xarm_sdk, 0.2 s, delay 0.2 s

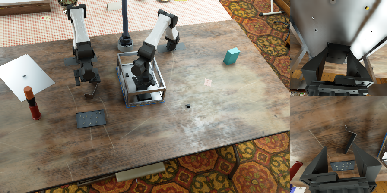R 294 -300 844, -1 0 -100, 1 100 0, 75. L 374 0 792, 30 -1 -95, 6 100 0, 59. Camera 1401 -410 2071, -58 25 -78, 29 95 9
right.set_servo_cartesian([294.2, -299.8, 844.0, -179.9, -0.3, 179.7])
right.set_gripper_position(850)
left.set_servo_cartesian([373.7, 0.1, 791.8, 179.8, 17.6, 176.7])
left.set_gripper_position(671)

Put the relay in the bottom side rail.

right.set_servo_cartesian([294.3, -300.0, 844.2, -179.8, -0.3, 179.7])
left.set_servo_cartesian([374.3, -0.2, 794.0, 179.8, 17.6, 176.7])
